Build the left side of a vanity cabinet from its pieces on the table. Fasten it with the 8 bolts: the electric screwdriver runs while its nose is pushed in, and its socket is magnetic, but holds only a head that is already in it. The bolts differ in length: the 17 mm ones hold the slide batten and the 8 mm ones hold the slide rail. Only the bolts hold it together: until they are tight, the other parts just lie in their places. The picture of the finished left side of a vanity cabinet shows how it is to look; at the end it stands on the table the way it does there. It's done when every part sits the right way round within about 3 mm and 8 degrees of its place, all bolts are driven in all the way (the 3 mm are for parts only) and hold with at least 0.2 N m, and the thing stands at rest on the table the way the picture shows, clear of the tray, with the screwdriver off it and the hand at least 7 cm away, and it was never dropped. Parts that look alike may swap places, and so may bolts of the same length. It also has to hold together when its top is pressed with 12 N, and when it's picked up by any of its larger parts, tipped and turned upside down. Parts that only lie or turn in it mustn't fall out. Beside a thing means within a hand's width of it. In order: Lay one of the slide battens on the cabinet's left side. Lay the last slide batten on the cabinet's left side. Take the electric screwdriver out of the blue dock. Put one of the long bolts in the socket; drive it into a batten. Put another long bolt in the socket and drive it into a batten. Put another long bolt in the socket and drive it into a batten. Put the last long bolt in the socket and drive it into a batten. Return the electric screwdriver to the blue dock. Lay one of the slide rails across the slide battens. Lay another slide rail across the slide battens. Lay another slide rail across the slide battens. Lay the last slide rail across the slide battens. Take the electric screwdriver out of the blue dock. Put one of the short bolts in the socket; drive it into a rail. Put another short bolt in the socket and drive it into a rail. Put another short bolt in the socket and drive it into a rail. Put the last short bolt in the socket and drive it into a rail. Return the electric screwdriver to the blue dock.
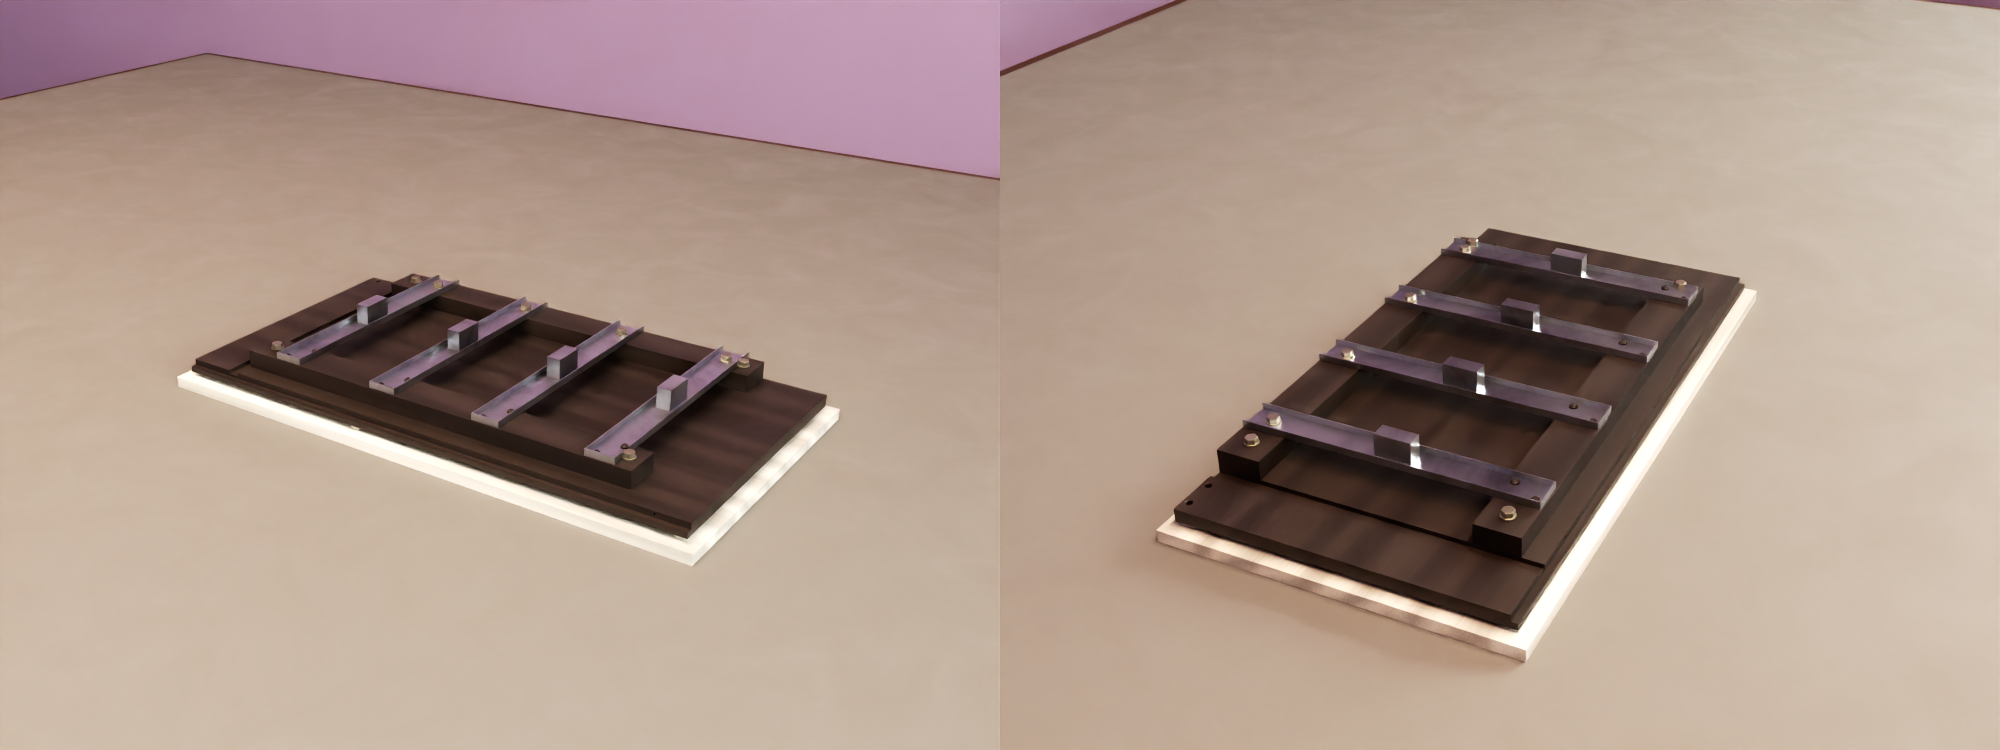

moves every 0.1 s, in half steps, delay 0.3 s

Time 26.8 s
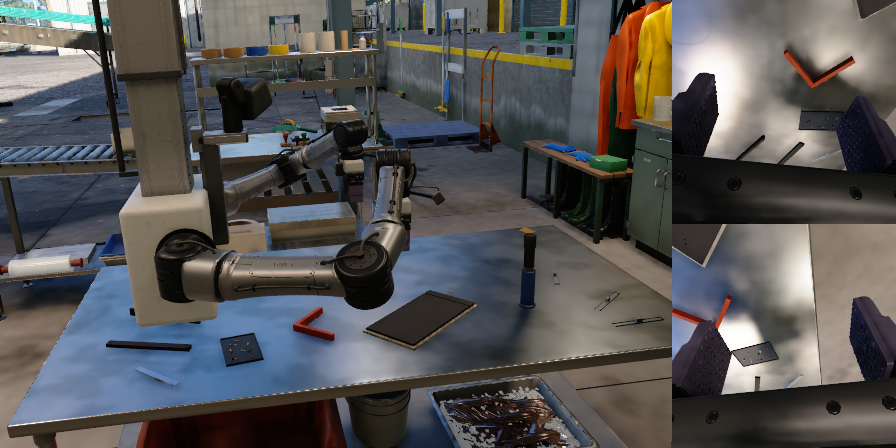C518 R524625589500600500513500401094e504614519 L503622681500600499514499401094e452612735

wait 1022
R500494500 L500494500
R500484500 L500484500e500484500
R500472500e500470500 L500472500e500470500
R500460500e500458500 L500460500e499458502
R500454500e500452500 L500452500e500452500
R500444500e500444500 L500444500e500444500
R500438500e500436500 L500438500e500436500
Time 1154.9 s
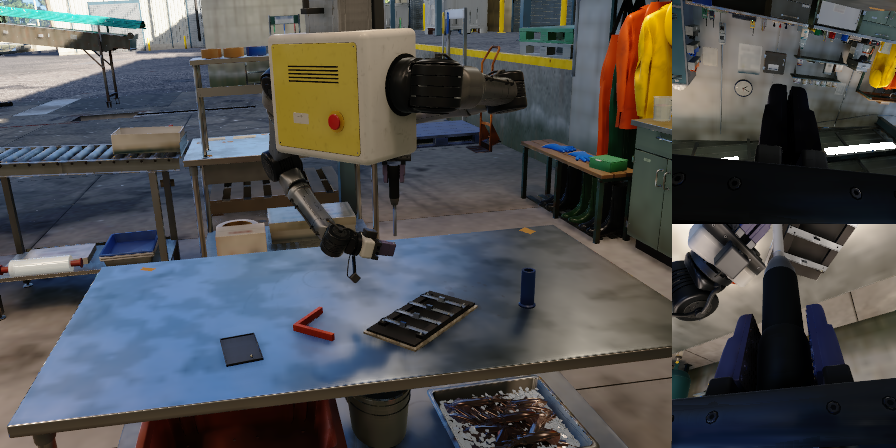C518 R533614685496596474599500484035e602551655 L530665685591530527471500596002e449603726

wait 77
R500502500
R498504499
R497508497
R495512496
R495514496
R497512497
R498508499
R500508500
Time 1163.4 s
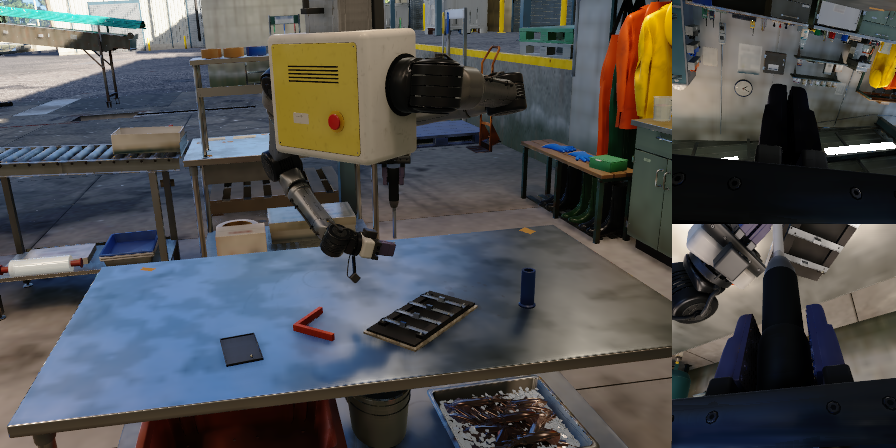C518 R532616685496596474599500484035e601552655 L530665685591530527471500596002e449603726

R500508500
R500506500e499498502
R500506500
R500508500
R500508500 L502496501501500490500
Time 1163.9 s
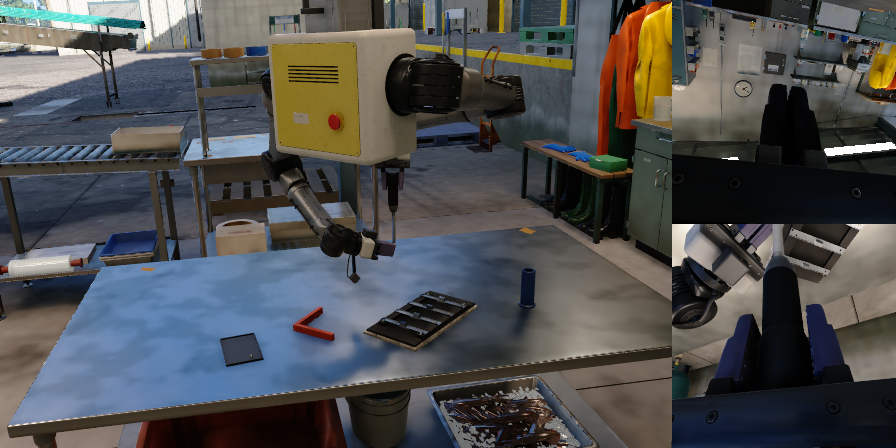C518 R531619684496597474599500484035e601554655 L530665685591530527471500596002e449603726

R500508500 L504496501505500480500e510508491
R498504499 L504496499506500483500
R498498499 L504496499503500491500
R498496499 L502496501501500490500
L504496501503500484500
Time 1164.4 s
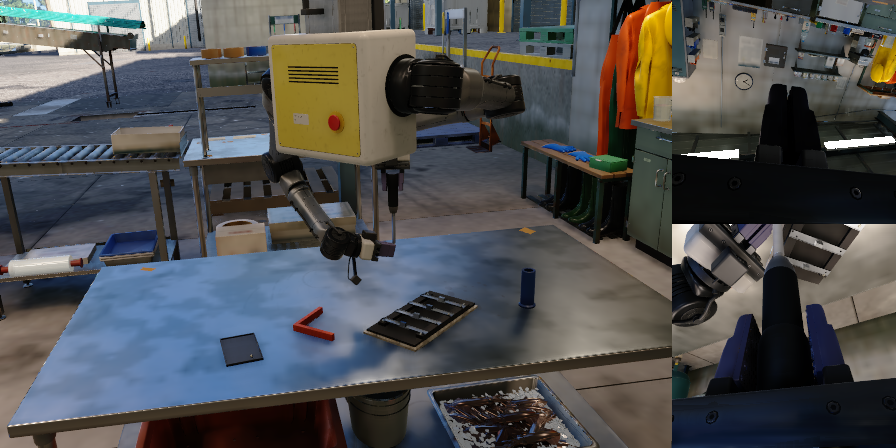C518 R532619684496596474599500484035e601553655 L530665686593524528471500596002e449605725

R500502500501500503500 L504498501507500481500
L504498499507500481500
R498506499 L504498501505500485500
R498512499
R498512499
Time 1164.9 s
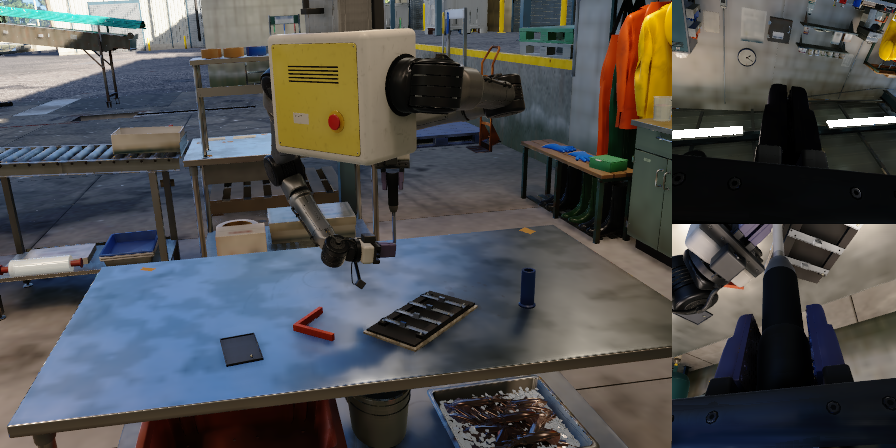C518 R532619684497597474599499484035e601553655 L531665686595511528472500596002e451607723

hold
hold
hold
R498502499
R498496499
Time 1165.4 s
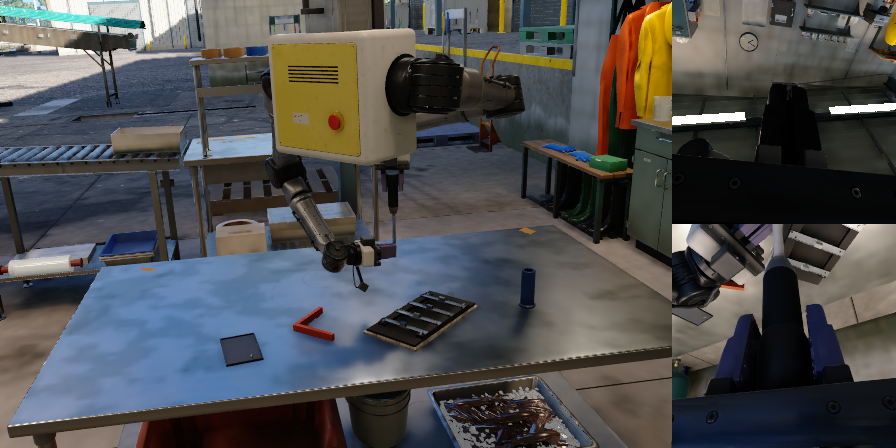C518 R531620684497597474599499484035e600554655 L532665686596505528472500596002e452608721

R500496500
hold
hold
hold
hold
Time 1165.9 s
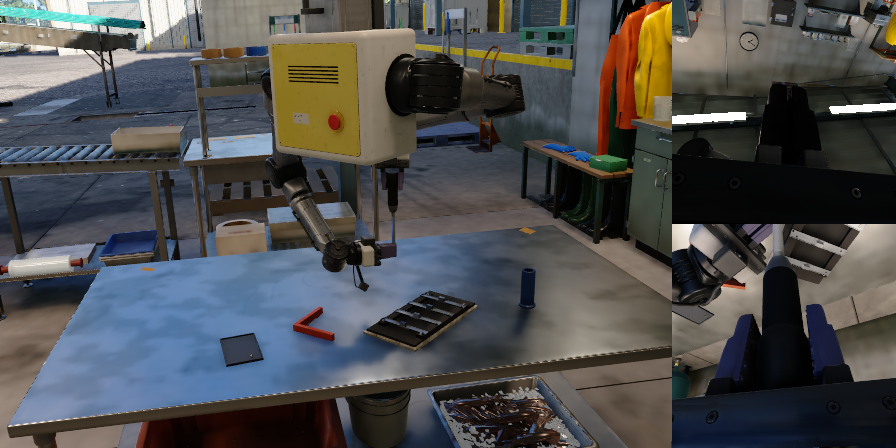C518 R531619684496597475599500484035e601553655 L532665686596505528472500596002e452608721

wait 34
R501500498
R501496498
R502492501
R501486503
R502482505
R502482505
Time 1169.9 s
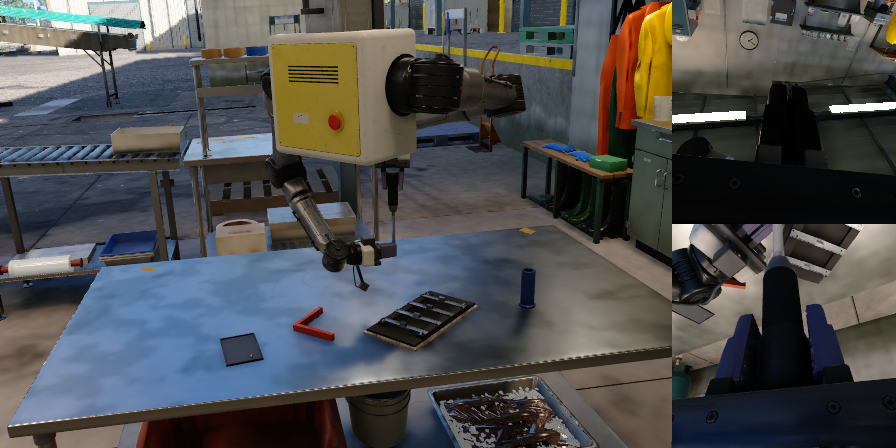C518 R531618684496597474599500484035e601553655 L532665686596504528472500596002e452608721

R502486507
R502490505
R503492503
hold
hold
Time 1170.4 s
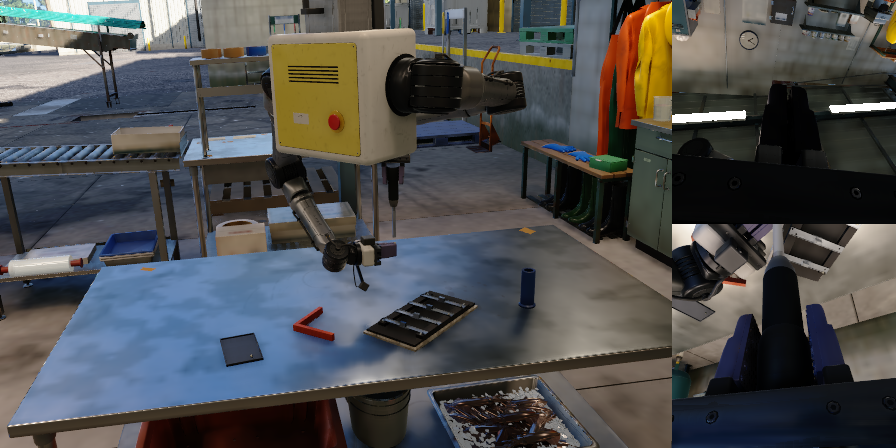C518 R532615685496597474599500484035e601551655 L532665686596504528472500596002e452608721

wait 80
R500500500
R498502499
R499506497
R500510494
R500514494
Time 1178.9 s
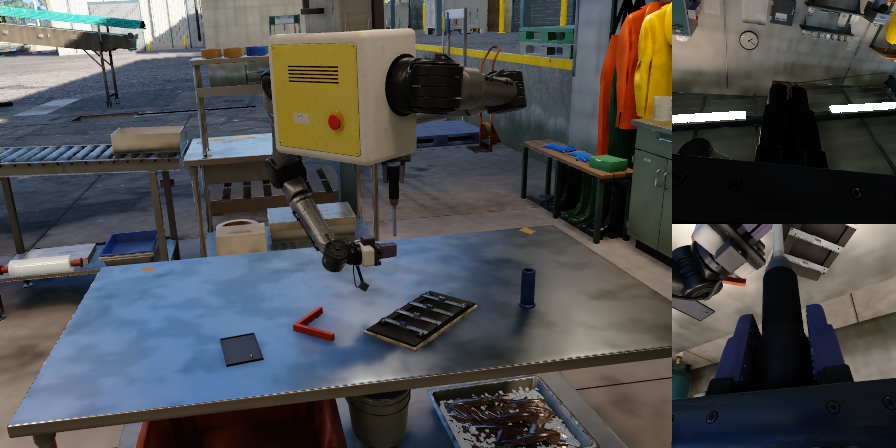C518 R532614686496597474599500484035e602551655 L532665686596504528472500596002e452608721

R499512496
R499510497
R500508500
R500508500
R500508500
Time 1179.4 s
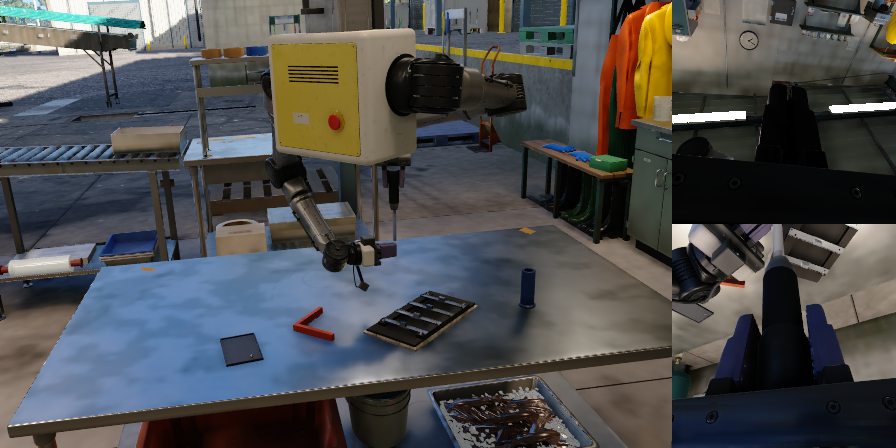C518 R532617684496597474599500484035e602553655 L532665686596504528472500596002e452608721

R500510500
R500510500
R500508500
hold
hold
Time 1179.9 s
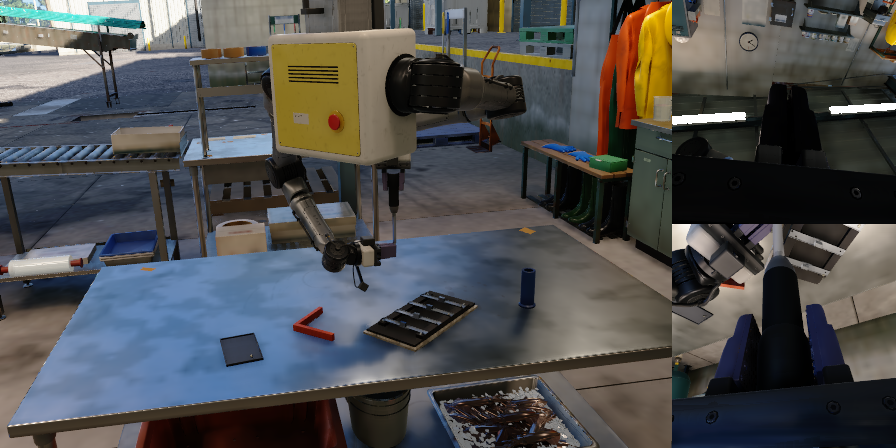C518 R532619684496597474599500484035e601554655 L532665686596505528471500596002e452608721

hold
hold
R500502500
R500498500
R500496500
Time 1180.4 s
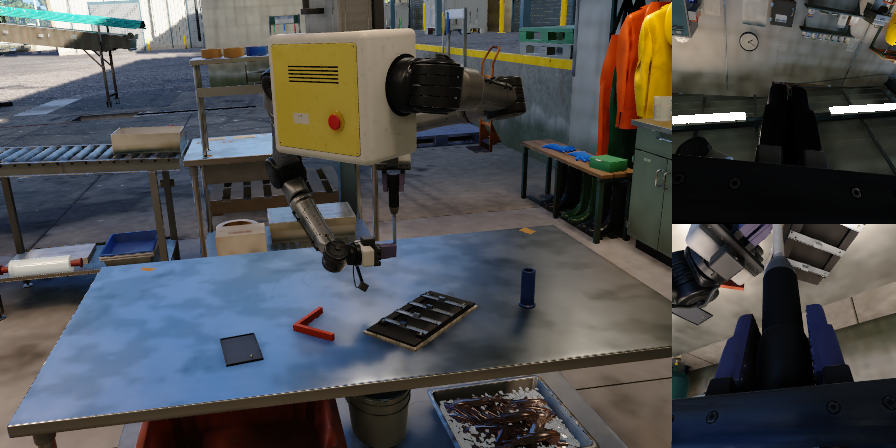C518 R532620684496597474599500484035e601554655 L532665686596505528472500596002e452608721

R500496500
hold
hold
hold
hold
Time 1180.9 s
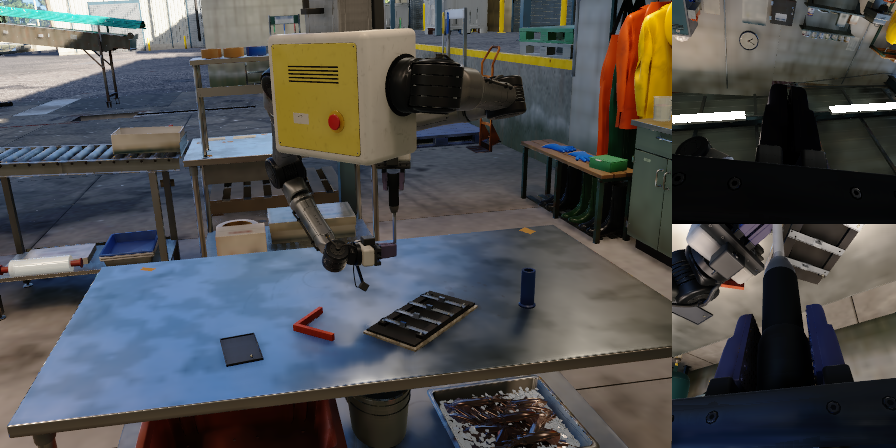C518 R532619684496597474599500484035e601554655 L532665686596504528472500596001e452608721

hold
hold
hold
hold
hold
hold
hold
R500498500
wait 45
L500500500500500500515
L500500500500500500509
hold
hold
hold
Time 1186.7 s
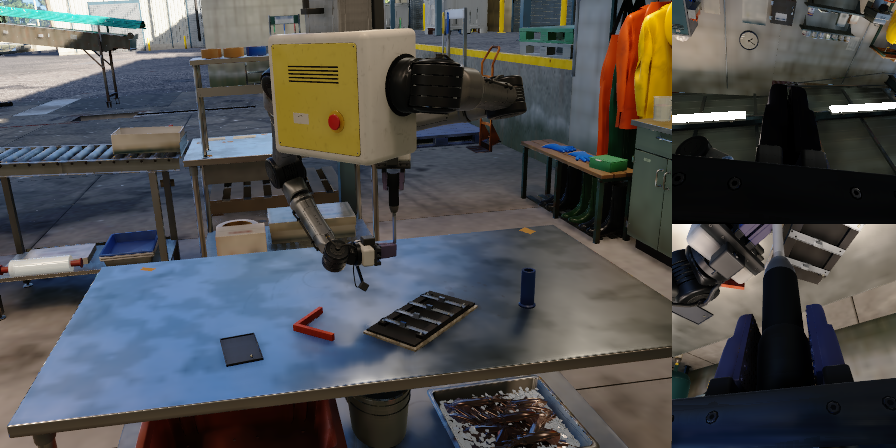C518 R532619684496597474599500484035e601554655 L532665686596504528472500596001e452608721

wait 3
L498500499
L494502498
L487506495
R500496500 L477510494
R500492500 L469510491497500501500
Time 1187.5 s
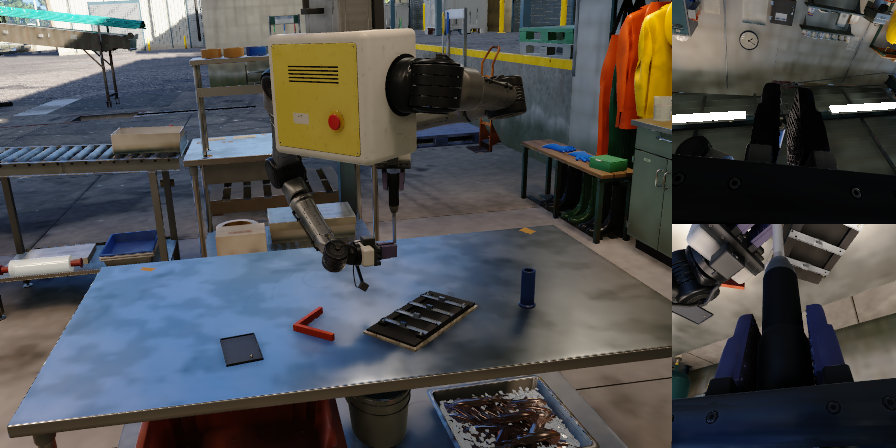C518 R532619684496597474599500484035e601554655 L532665686596504528472500596010e452608721

R503486497 L471510492490502503500
R511484493500502500500 L479510493482504504500
R529488478500508500500e530484481 L489506494474504508500
R546494461501512498500 L496504494469506510500e498484518
R561502447501516498500 L496504492467506510500
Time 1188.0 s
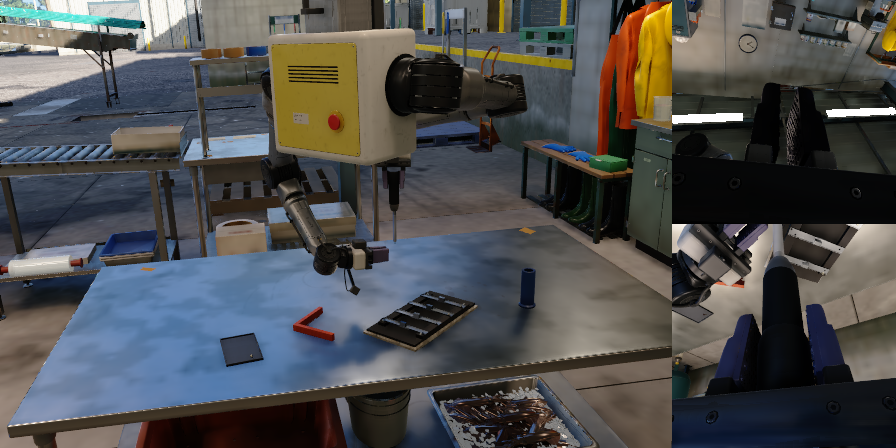C518 R533617684496597474599500484035e602553654 L525667684596507527472504596010e448608720

R569508442500518500500 L496504492466504511500
R573508437500520500500 L493506489466504513500
R576506435500520500500 L491504488466504511500
R575508437500520500500 L491504488468502512500
R575510437500520500500 L491506484468500514500
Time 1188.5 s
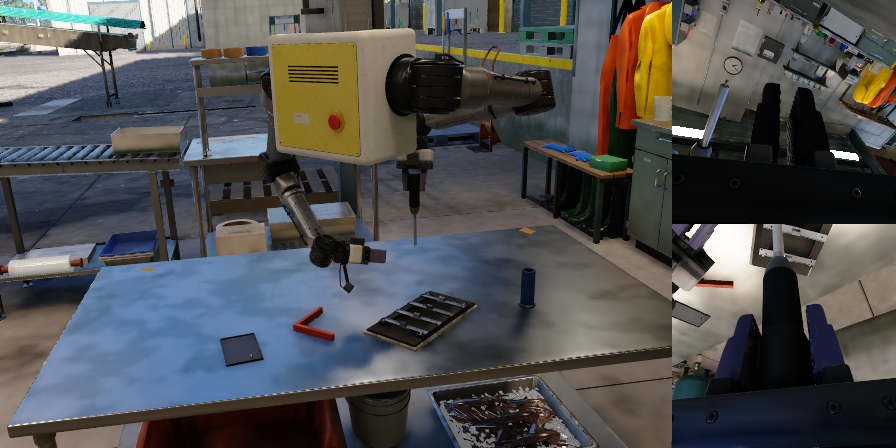C518 R547617671493597476595500470035e615550643 L523669681595524518475531592010e446605724

R575510437500518500500 L490506481467500516500e500488511
R575510437498520499500 L488506481467500516500
R574508439498520499500e538486399 L488506481469498515500
R575508437498520499500 L486506478469496515500
R577506438500520500500 L483506475469496517500
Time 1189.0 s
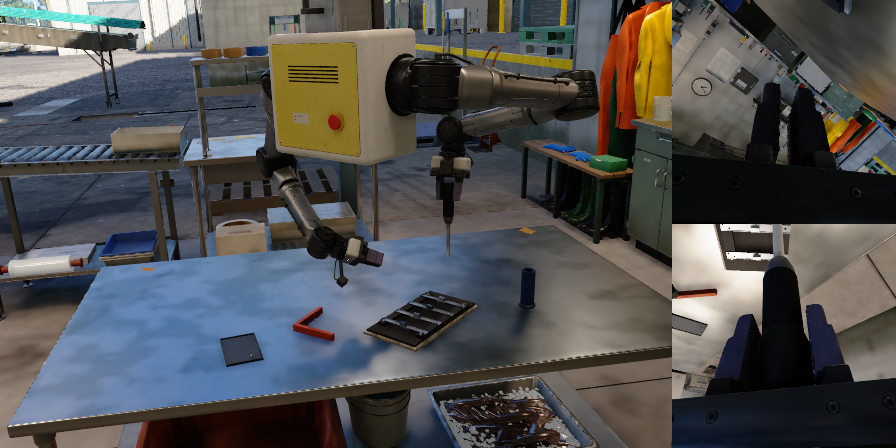C518 R568620653488597479588500453035e632550617 L520670677591540507470554578010e445601727

R576506440500518500500 L483506475468496518500
R571506442497518501500 L482506473470494519500
R566504445497518501500e503484408 L480506472470494519500e501498503
R551502457500514500500 L479506469470494519500
R533502473500508500500 L477508469472492520500
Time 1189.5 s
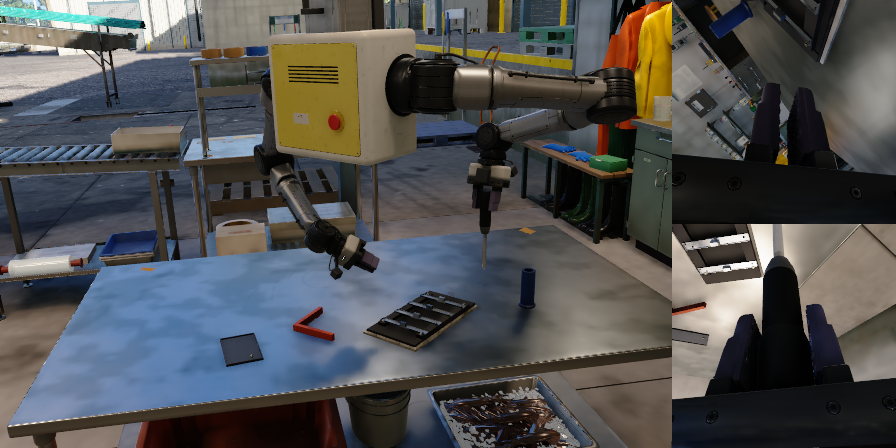C518 R589623636484597481578500437035e640547587 L516672670584555497457569558010e443599728

R515500488 L473508467474490520500
R506500496 L472508465473490522500
L475508464473490522500
L473508461473490522500e508506496
L472508460475490523500
